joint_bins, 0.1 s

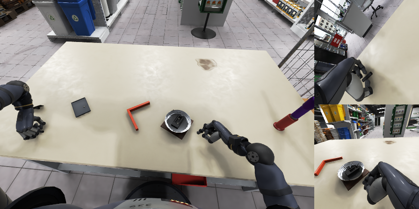R joints -23 26 4 130 50 -51 26, 393 -168 811, 11 68 -73, 99 -7 8, 0, tips 21 44 80, 17 47 124, 6 43 74, -10 40 66, -22 39 59. L joints 65 64 -93 47 98 -103 154, 371 594 758, -1 -24 -97, 100 -4 0, 9, tips 17 -29 106, 18 -64 108, 6 -43 74, -10 -40 66, -21 -39 59. Torso joints 654. Base. Camera 125 5 1358, 60 4 -80, 7 -100 0

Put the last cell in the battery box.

128 128 128 128 128 128 128 0 128 128 128 128 128 128 128 128 128 128 128 128 128 128 128 128 128 128 127 128 128 128 25 128 128 128 128 128 128 128 128 128 128 128 128 128 128 128 128 128 128 128
